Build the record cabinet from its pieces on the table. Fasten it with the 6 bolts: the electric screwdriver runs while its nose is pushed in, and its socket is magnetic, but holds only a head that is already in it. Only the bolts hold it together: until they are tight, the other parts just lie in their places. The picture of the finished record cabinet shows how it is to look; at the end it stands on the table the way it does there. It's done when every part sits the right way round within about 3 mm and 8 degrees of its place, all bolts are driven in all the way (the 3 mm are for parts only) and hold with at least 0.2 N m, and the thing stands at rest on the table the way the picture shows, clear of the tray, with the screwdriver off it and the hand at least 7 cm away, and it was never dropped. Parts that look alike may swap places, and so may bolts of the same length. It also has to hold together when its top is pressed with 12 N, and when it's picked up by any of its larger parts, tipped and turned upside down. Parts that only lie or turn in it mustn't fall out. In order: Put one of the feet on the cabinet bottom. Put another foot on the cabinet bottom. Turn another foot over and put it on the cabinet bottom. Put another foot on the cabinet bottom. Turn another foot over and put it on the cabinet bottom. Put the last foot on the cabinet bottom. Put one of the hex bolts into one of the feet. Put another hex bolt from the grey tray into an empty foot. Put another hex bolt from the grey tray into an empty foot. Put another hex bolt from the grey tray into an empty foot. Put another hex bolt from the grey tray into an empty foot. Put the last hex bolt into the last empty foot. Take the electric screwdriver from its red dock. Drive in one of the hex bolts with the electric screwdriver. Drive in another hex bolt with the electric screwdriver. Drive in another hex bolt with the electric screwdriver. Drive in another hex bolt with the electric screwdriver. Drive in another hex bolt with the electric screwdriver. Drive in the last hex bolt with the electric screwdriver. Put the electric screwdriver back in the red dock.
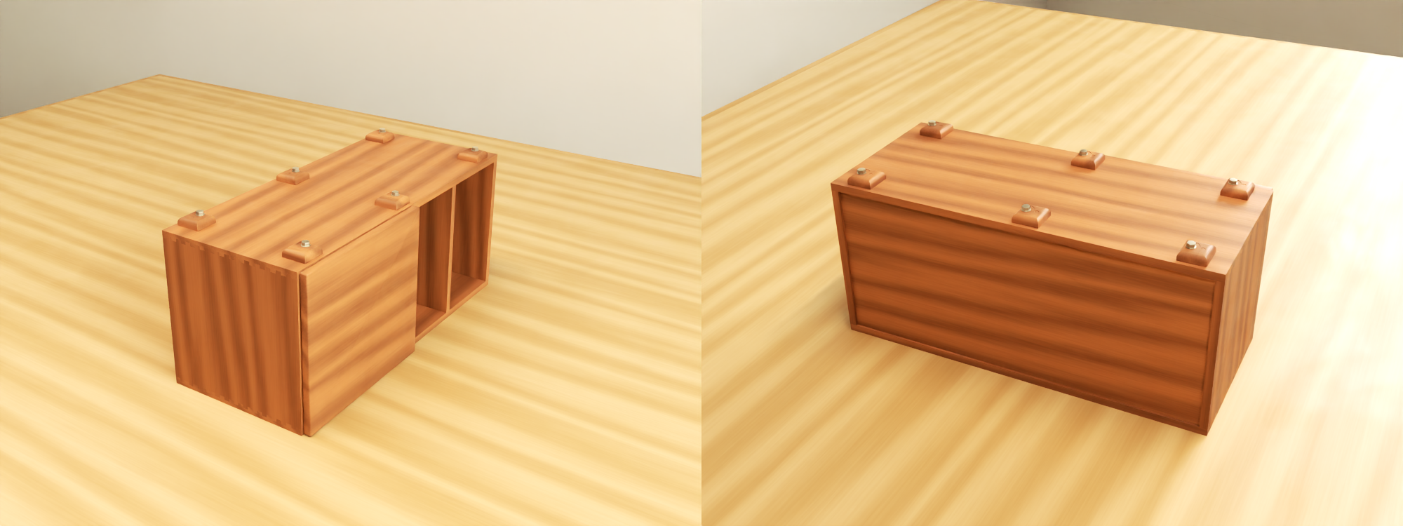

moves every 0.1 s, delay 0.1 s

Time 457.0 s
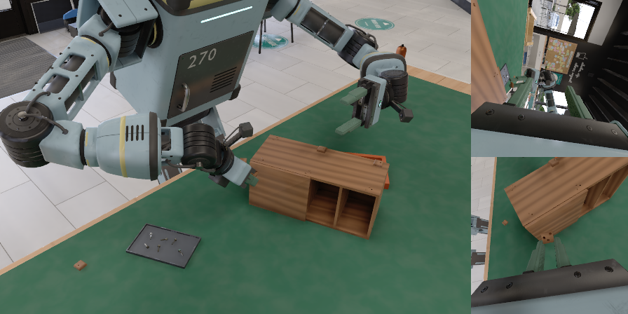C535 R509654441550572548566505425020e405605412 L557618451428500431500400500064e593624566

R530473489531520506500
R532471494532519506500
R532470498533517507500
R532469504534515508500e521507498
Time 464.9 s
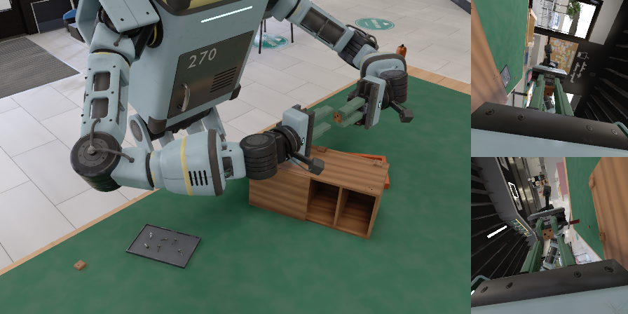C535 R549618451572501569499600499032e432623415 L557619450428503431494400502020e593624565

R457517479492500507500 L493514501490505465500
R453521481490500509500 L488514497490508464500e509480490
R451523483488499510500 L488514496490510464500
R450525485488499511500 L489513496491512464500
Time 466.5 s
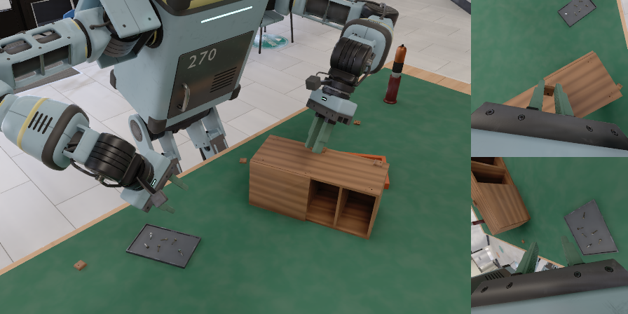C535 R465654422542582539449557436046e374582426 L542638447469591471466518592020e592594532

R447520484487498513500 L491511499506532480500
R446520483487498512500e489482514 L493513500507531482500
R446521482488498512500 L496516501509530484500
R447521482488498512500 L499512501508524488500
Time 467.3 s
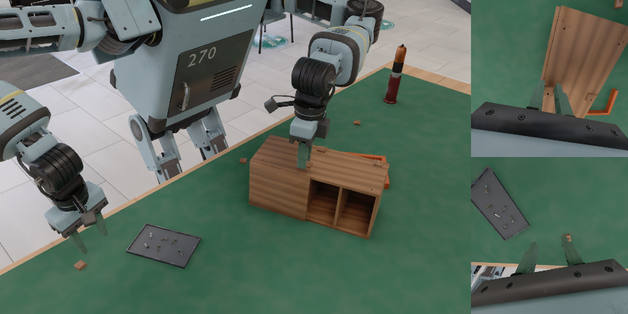C535 R419673408508599507441510420046e367568436 L538647447500600500543500590020e577586514

R485520494495500505500
R495512498498500503500
hold
hold
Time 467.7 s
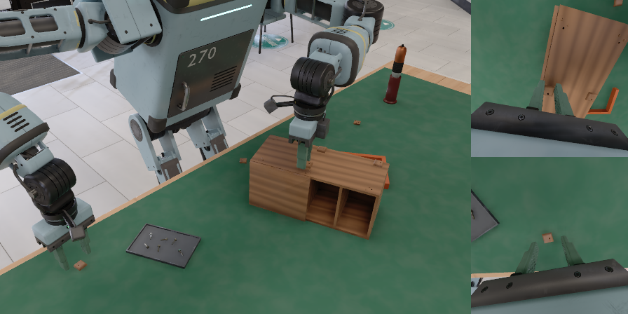C535 R411682405500600500441500419046e368570434 L538647447500600500544500590020e577586514

R500500500
hold
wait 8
L501502500
L502505499
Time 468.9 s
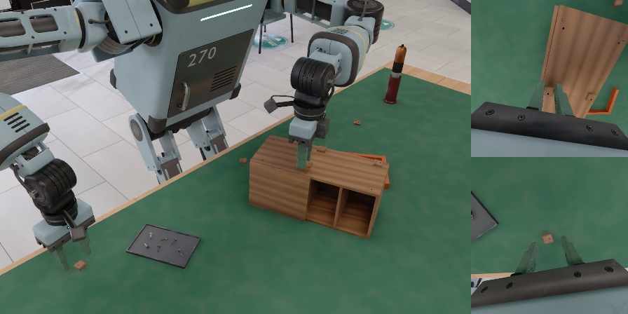C535 R411682405500600500441500419046e368570434 L538647447500600500544500590020e577586514

L503507499500499500500
L503508499
L503507499
L501505499
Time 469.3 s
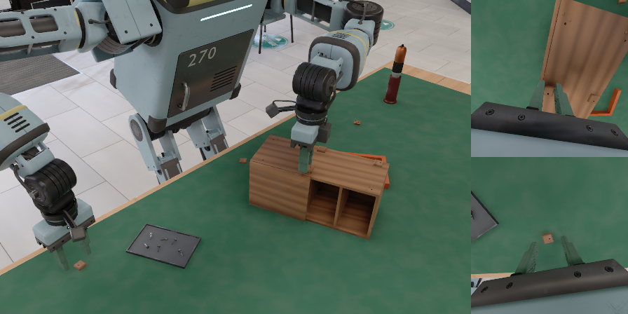C535 R411682405500600500441500419046e368570434 L539651447500600500543500590020e577588514

L500503499
L500503500
L500503500
L500503500
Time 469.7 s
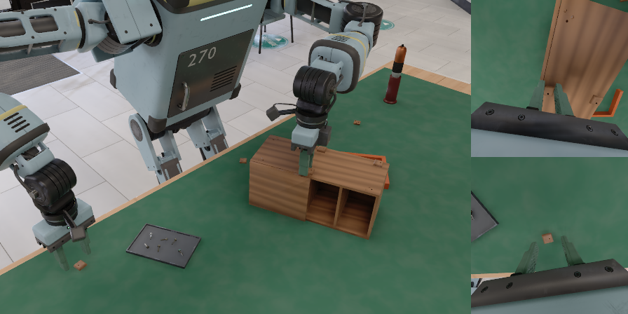C535 R411682405500600500441500419046e368570434 L540652447500600500543500590020e577589514

L500502500
L500502500
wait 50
R500500500500500500485
R501502500500499500500
R501506500
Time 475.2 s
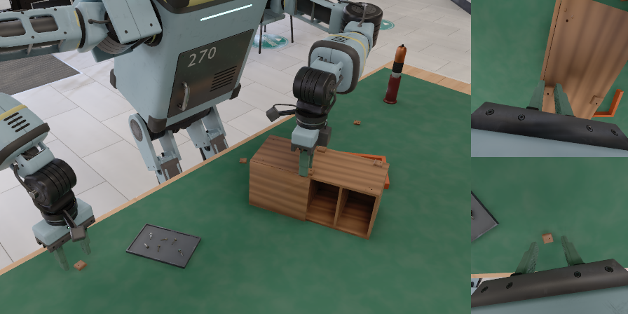C535 R411682405500600500441500419045e368570434 L540652447500600500543500590020e577589514

R502508501500498500500
R503508501
R502507501500499500500
R500506500
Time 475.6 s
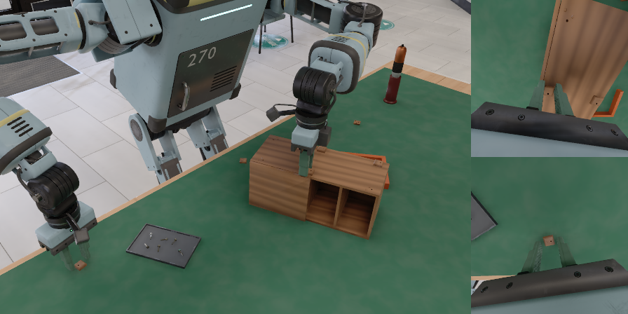C535 R412685405500600500443500418031e368572433 L540652447500600500543500590020e577589514

R500505500
R500505500
hold
R500501500
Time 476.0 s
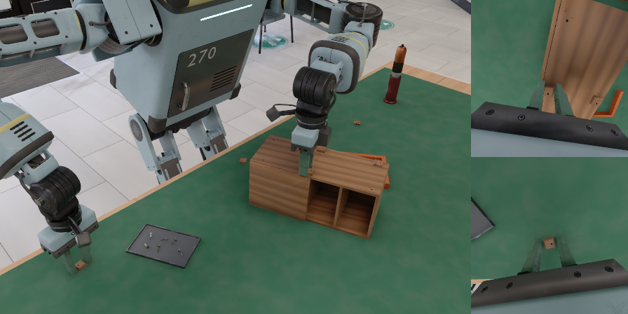C535 R412687405500600500443500418031e369574432 L540652447500600500543500590020e577589514

R500501500500500500479
hold
hold
hold
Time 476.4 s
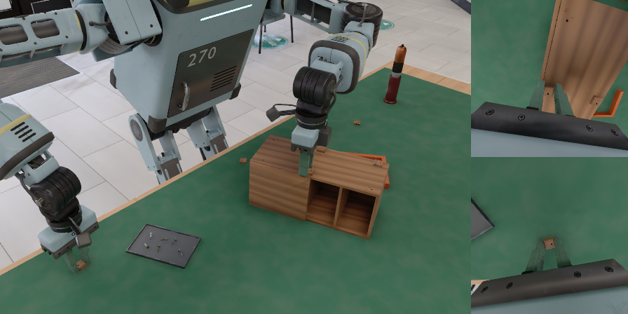C535 R412687405500600500443500418020e369574432 L540652447500600499543500590020e577589514

hold
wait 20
L500502500501500501515
L500502500501500501509
L500502500500500500500
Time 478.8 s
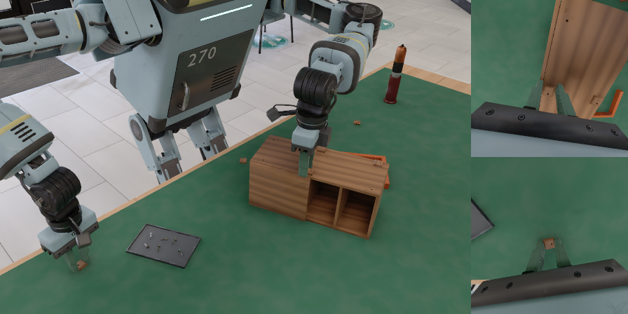C535 R412687405500600500443500418020e369574432 L540652447499600500543500590033e577589514

hold
hold
R500498500 L500499500
R501493500 L500495500
R507481503499496500500 L500485505500498500500
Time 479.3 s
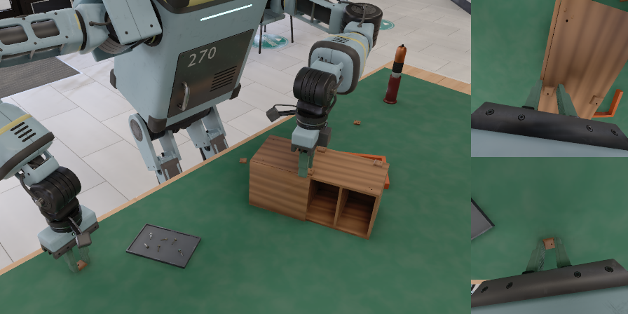C535 R412687406500600500443500418020e369574432 L540652447500600500543500590029e577589514

R516471508500491500500 L501476513500495500517
R528470514500486500500 L505479528500491500500e521486518
R538476521500483500500 L509488543500487500500
R544481524500481500500 L511498551500485500500
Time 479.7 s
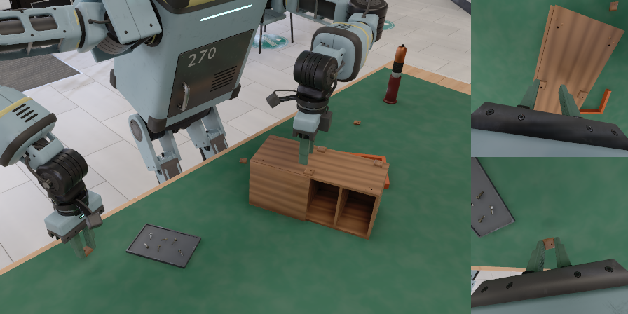C535 R418677409500600499454500411020e368569434 L540644453500600500536500593045e582585518

R546484524500480500500 L511501551500485500500
R545487525501479500500 L512505551501484501500e525501540
R545487525501478500500 L515507551501483501500
R545486525500478500500 L517508550501483500500
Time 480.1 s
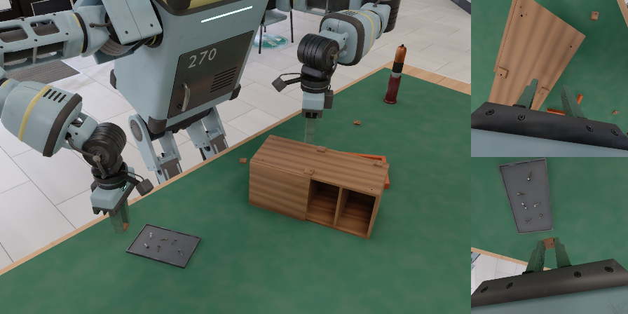C535 R438669419500600499482499402020e371577430 L545644475500600499514501599046e594584534

R547486525500477500500 L518510551501482500500
R546486524500476500500 L519510549501482500500
R546485524500476500500e542541478 L520510549501481500500e513502553
R546484524500476500500 L521511548501481500500
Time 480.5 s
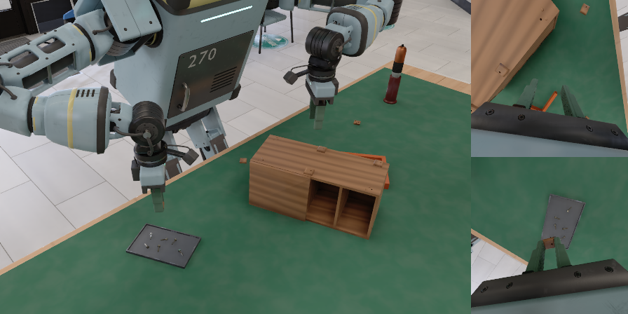C535 R457663430500600500517500401020e382594421 L553648496500600499488500599046e602587555

R546484525500476500500 L522511547500481500500
R546484525500477500500 L524512546500481500500
R545483525500477500500 L526512545501481500500
R545482525500477500500e567510489 L527512543501481500500
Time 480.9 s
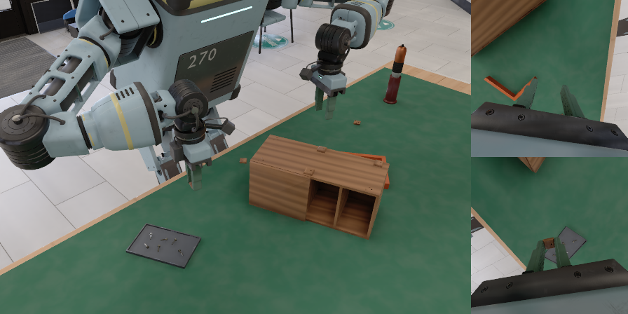C535 R477656440501600500550499413020e405609413 L562653516500600499460501592046e605588580

R545482525500478500500e566492488 L528512541500481500500
R545482524500480500500e565478490 L529514540500482500500
R545483524501481500500e562474495 L531516539500482500500
R544487523501482500500 L532517537500483500500
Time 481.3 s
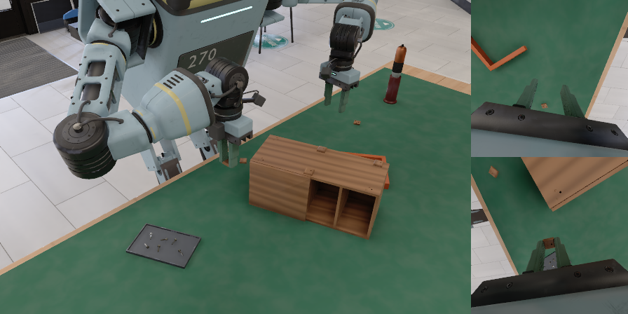C535 R497648451500600499575499434020e434607408 L574658535500600500436500577046e599588606

R543493523500483499500e552490508 L534519536501483500500
R530503517500487499500e536489506 L534521534501484500500
R516510508500493500500 L534522532500485499500
R505510502501497500500 L532527528500486499500
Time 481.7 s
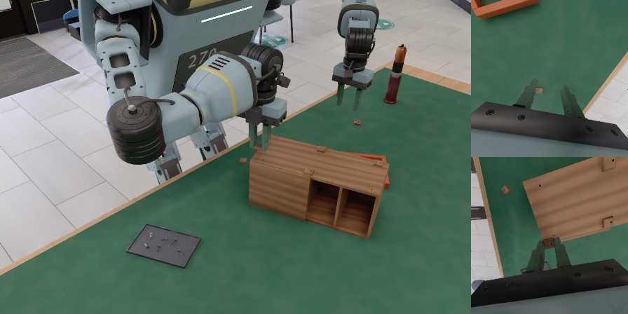C535 R514645460500600500589499454020e456601410 L589667550499600500419499558046e590586623

R501504500 L528530522500487500500
L519527514500490500500
R500500500 L511520506500494499500
L504511502
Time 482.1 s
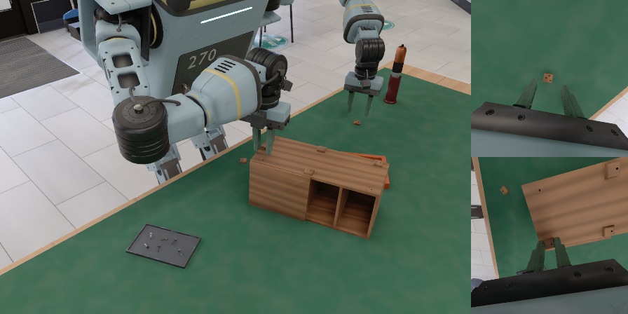C535 R515648461500600500590500457020e457602411 L600678560499600500409499542046e587587626

L500504500500499500500
L500500500
hold
hold
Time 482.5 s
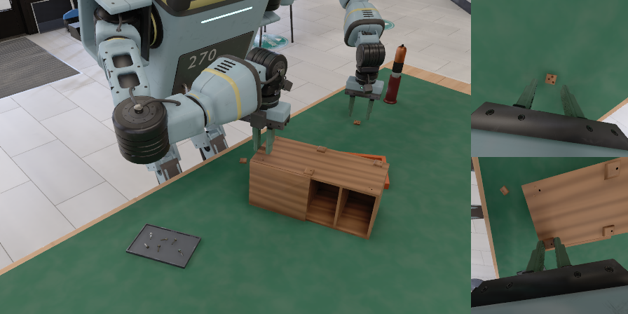C535 R515648461500600500590500457020e457602411 L601681560500600500408500540046e588587625

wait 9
R500501500
R499504498
R498507496
R498508495
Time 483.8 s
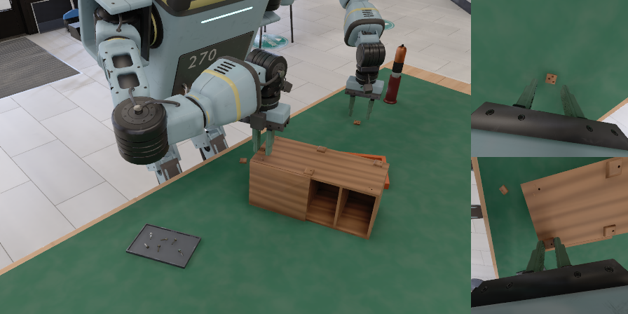C535 R515649460500600500590500457020e456602411 L602681560500600500408500540046e588587626

R498508495
R498506497499499500500
R500504499
R501503500500500500500
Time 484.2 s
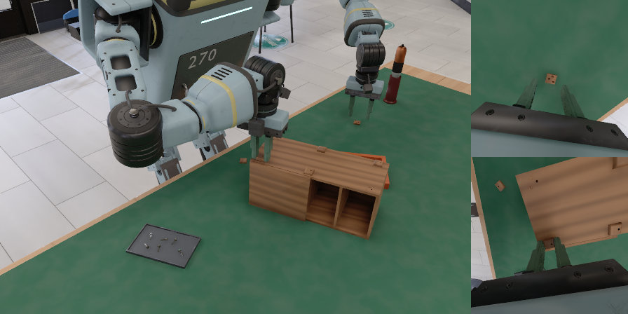C535 R514652459500600500590500457020e454603410 L601681560500600500408500540046e588587626

R500503500
R500503500
R500503500
hold
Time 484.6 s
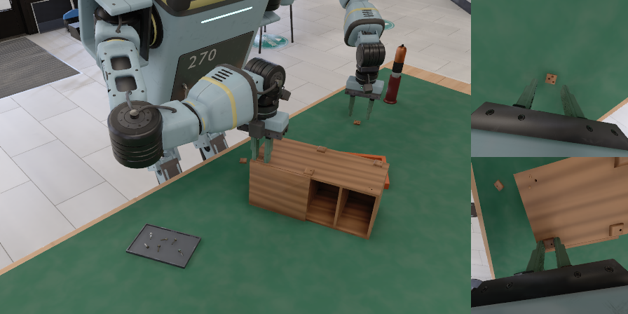C535 R514653459500600500590500457020e454604411 L601681560500600500408500540046e588587626

R500502501
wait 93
L500500500500500500485
L500503501
L501506502
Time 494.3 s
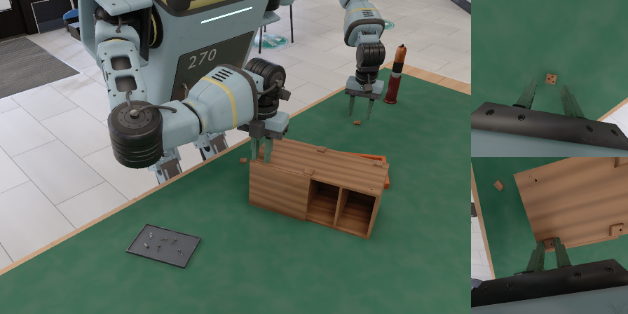C535 R514653459500600500590500457020e454604411 L601681560500600500408500540043e588587626

L501508503
L501509503
L500508502
L500506501
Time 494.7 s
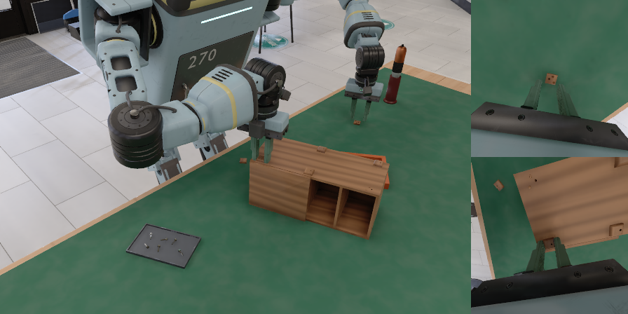C535 R514653459500600500590500457020e454604411 L602684561500600500408500540031e588588625

L500505501
L501505500
hold
L500501500
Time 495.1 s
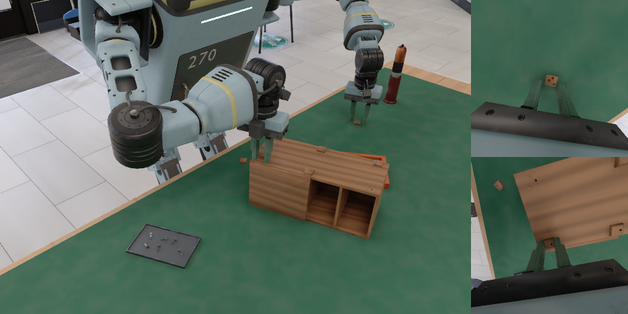C535 R514653459500600500590500457020e454604411 L602687562500600500408500540031e589589624

L500501500500500500479
hold
hold
L500501500
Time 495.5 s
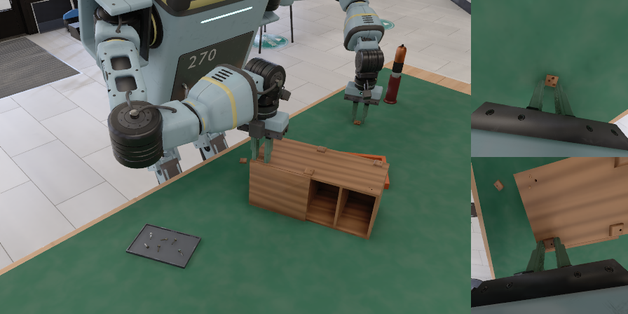C535 R514653459500600500590500457020e454604411 L602687562500600500408500540020e589589624

hold
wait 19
R500502501500500500515
R500502501500500500509
hold
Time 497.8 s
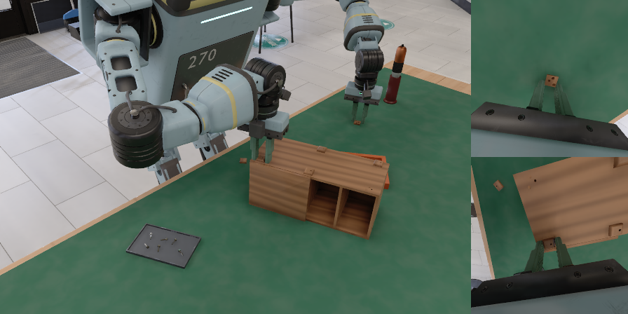C535 R515653458500600500590499457030e454604411 L602687562500600500408500540020e589589624

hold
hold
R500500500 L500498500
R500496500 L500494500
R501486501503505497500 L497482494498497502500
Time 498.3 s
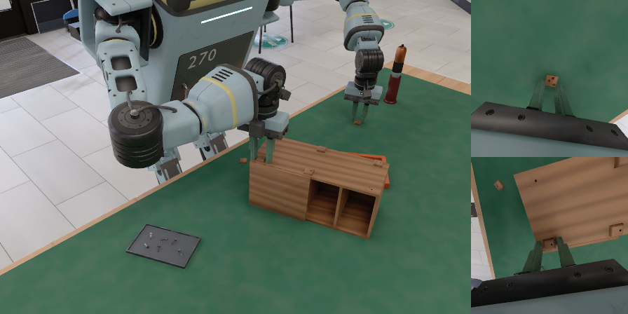C535 R514653459500600500590500457029e454604411 L602687562500600500408500540020e589589624

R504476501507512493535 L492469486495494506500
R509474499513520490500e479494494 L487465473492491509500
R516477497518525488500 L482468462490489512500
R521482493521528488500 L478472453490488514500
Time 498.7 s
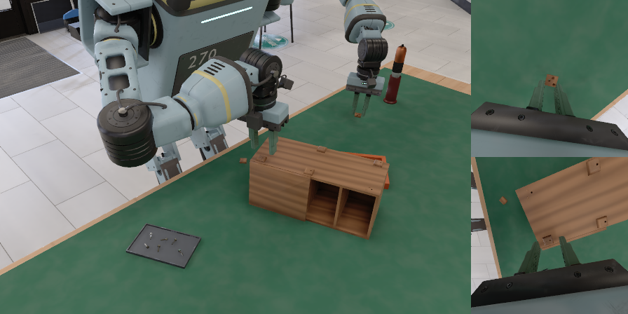C535 R516644459510599509582497442046e449602409 L599676556493599493405496532020e587586627

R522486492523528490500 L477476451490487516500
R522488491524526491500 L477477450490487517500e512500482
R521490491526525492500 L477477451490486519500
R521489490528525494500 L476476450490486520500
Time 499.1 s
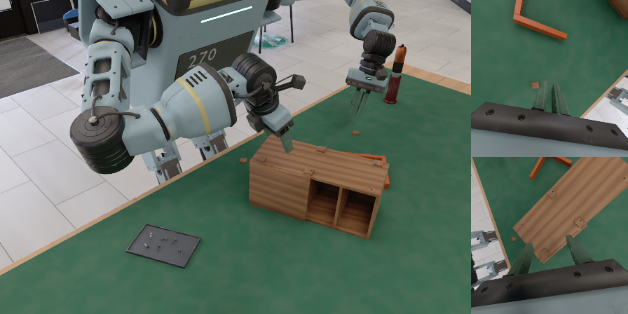C535 R525637456533589532553511416064e438606408 L589664535474593475404477516010e592587620

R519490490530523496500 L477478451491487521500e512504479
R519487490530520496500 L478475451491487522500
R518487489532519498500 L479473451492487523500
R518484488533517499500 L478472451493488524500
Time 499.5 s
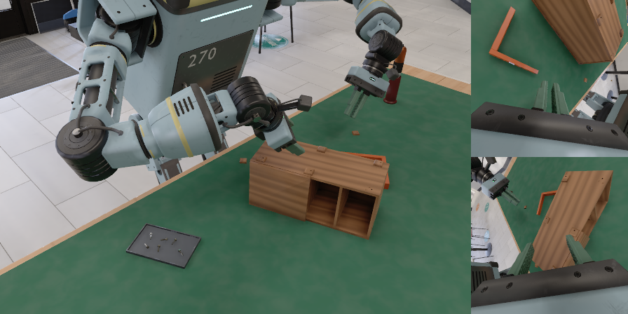C535 R534633452553567552524546415064e431613411 L579654514454577456414450502010e597588611

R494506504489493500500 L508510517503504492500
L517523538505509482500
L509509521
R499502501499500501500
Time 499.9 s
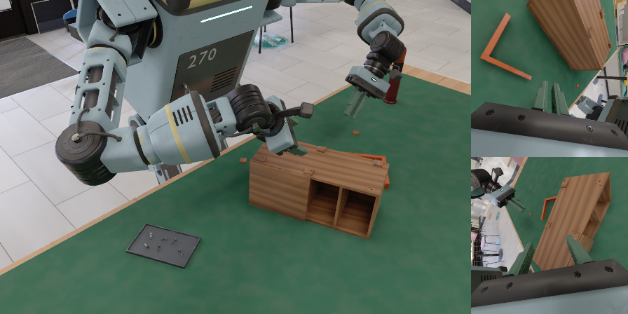C535 R535632451555565553524549416064e430613411 L579653512453576455415448501010e597589611

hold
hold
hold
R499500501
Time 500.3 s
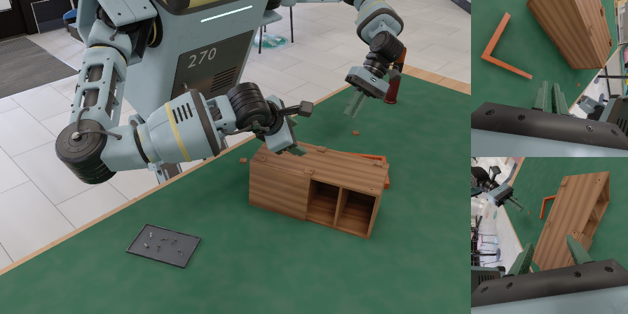C535 R534632451554566553523549416064e430613411 L579653512453576455415448501010e597589610

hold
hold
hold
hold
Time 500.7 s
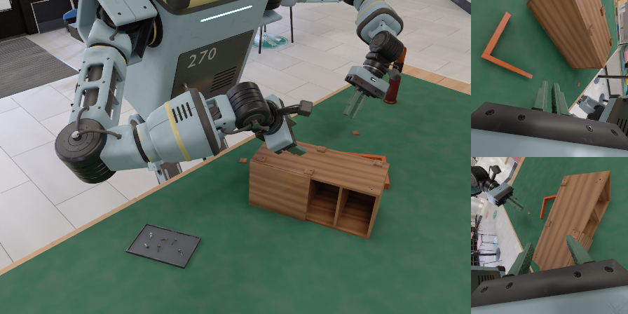C535 R534632451554566553523548416064e430613411 L579653512453576455414448501010e597589611

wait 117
R499499503499500501500 L502503504501500498500
R496497509499500502482 L505509509503501496536
R490494519497501504500 L510517519508501492500
R485492529495501506500 L516526530513502486500
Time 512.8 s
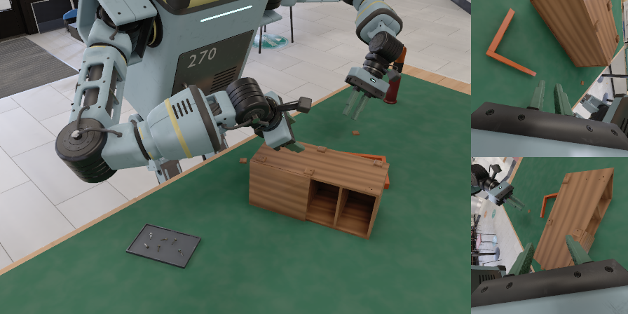C535 R533631454553568552522548415055e431613411 L580656515456580458412452500026e597589611

R480494537493501508500 L521531539516502481500
R477501542493501510500 L525533544519503478500
R476508543492502511500 L525532544519503478500e499499502
R477515541491502511500 L522533539518503480500
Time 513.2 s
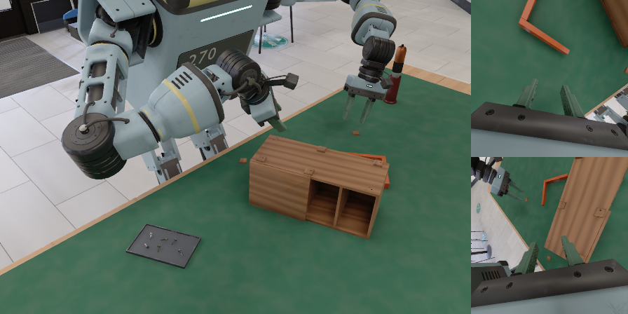C535 R524630470544579543514541410046e435610410 L589669532480596482402479495046e595589614

R478521538491502512500e534500505 L516530528514502485500
R479527535491502512500 L508523514509501491500
R481532532490502512500 L503514505505501495500
R482536530490503512500
